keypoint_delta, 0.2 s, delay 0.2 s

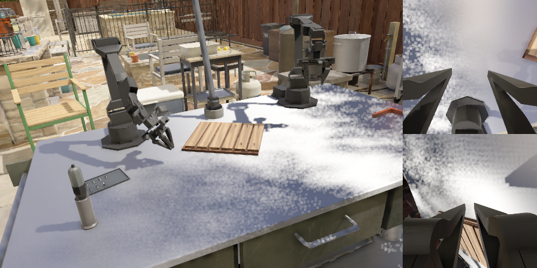R -154 507 1035, 61 78 -14, -66 60 44, 13. L 466 383 1310, 0 100 -9, -100 0 7, 54. Camera 574, -3 41 91, 100 8 0

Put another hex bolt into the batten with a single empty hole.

R446501469477504459498497482 L500500500500500500500500500
